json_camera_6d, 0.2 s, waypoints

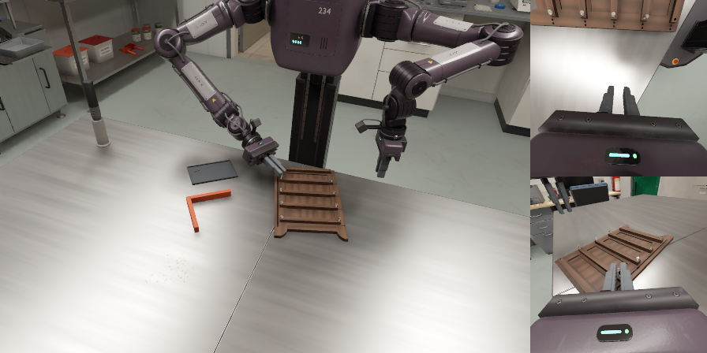R 47 -16 1163, 64 68 -35, -73 39 -57, 6. L 336 -16 1088, -4 80 60, 7 -60 80, 16. Base. Camera 1490, 4 -80 -60
{"right": {"position": [0.047, -0.016, 1.163], "rotation": [0.254, -0.618, -0.744, -0.726, 0.387, -0.569], "gripper": 0.006}, "left": {"position": [0.336, -0.016, 1.088], "rotation": [-0.996, -0.077, 0.034, 0.073, -0.598, 0.798], "gripper": 0.016}, "base": [0.000, 0.000, 0.000]}

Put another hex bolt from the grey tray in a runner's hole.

{"right": {"position": [0.047, -0.013, 1.164], "rotation": [0.254, -0.618, -0.744, -0.726, 0.387, -0.568], "gripper": 0.000}, "left": {"position": [0.336, -0.016, 1.088], "rotation": [-0.996, -0.077, 0.033, 0.073, -0.598, 0.798], "gripper": 0.016}, "base": [0.000, 0.000, 0.000]}
